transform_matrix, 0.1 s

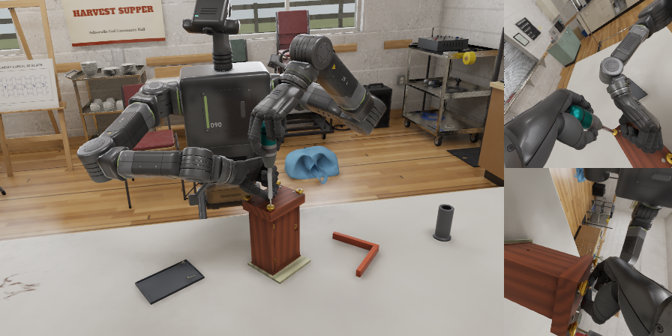R 475 86 202, 37 78 -50, -91 42 -1, 0, tips 17 37 106, 18 57 108, 6 44 74, -10 40 66, -21 39 59. L 529 59 350, 3 -4 -100, -50 86 -4, 28, tips 16 -27 124, 24 -69 125, 7 -70 125, -11 -42 56, -22 -42 51. Base. Camera 1331 -71 654, -91 10 -40, 13 99 -5
right matrix: -0.205 -0.908 0.365 0.475 -0.458 0.419 0.784 0.086 -0.865 -0.007 -0.502 0.202; gripper: 0.000; thumb: 0.017 0.037 0.106; index: 0.018 0.057 0.108; middle: 0.006 0.044 0.074; ring: -0.010 0.040 0.066; little: -0.021 0.039 0.059
left matrix: -0.866 -0.500 0.025 0.529 -0.501 0.865 -0.037 0.059 -0.003 -0.045 -0.999 0.350; gripper: 0.028; thumb: 0.016 -0.027 0.124; index: 0.024 -0.069 0.125; middle: 0.007 -0.070 0.125; ring: -0.011 -0.042 0.056; little: -0.022 -0.042 0.051
base: 0.000 0.000 0.000

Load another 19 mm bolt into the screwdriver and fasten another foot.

right matrix: -0.205 -0.908 0.365 0.474 -0.459 0.419 0.783 0.086 -0.864 -0.007 -0.503 0.202; thumb: 0.018 0.038 0.106; index: 0.019 0.056 0.107; middle: 0.006 0.044 0.073
left matrix: -0.866 -0.500 0.026 0.528 -0.501 0.865 -0.038 0.059 -0.003 -0.046 -0.999 0.353; gripper: 0.012; thumb: 0.016 -0.042 0.120; index: 0.023 -0.061 0.123; middle: 0.007 -0.062 0.122; ring: -0.011 -0.043 0.056; little: -0.021 -0.041 0.052
